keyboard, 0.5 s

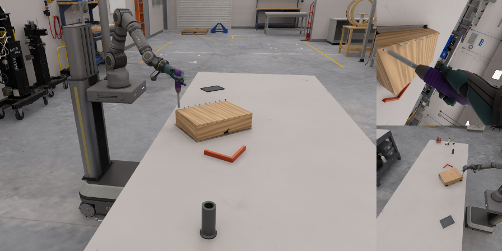R -41 372 1368, 29 42 -86, 94 3 34, 0, tips 54 81 66, 17 29 73, 4 23 58. Base. Camera 607, 0 40 92, 100 1 0

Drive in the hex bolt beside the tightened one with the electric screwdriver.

> d26 r9 w14
